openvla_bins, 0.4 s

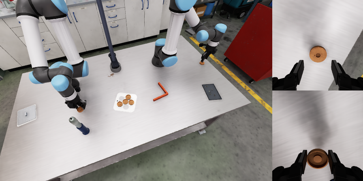R -395 116 867, 0 57 82, 100 2 -1, 42. L 621 -291 1120, 4 58 81, 77 -53 34, 55. Camera 829, -4 -58 -81

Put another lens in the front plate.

189 103 142 128 96 83 90 128 128 128 128 128 128 164
